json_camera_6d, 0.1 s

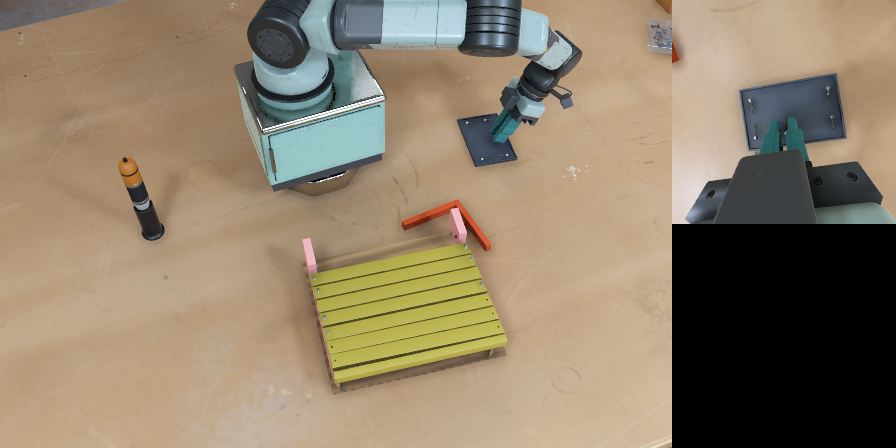R 364 -202 1654, -38 63 67, -19 -77 61, 12. Camera 1219, -5 -62 -78
{"arm": {"position": [0.364, -0.202, 1.654], "rotation": [-0.904, -0.106, -0.414, -0.192, -0.765, 0.615], "gripper": 0.012}}

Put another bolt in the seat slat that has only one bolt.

{"arm": {"position": [0.364, -0.199, 1.657], "rotation": [-0.904, -0.106, -0.415, -0.192, -0.766, 0.614], "gripper": 0.012}}
